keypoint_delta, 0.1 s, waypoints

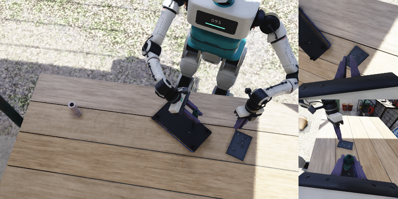R 184 1434 628, 66 70 -28, -39 0 -92, 31. L 398 1538 618, -19 97 -16, 94 23 26, 13. Base. Camera 1661, -3 89 45, 100 4 0

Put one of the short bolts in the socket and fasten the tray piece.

R500499500496500491504500509 L508522489511502524528509506 B500500500
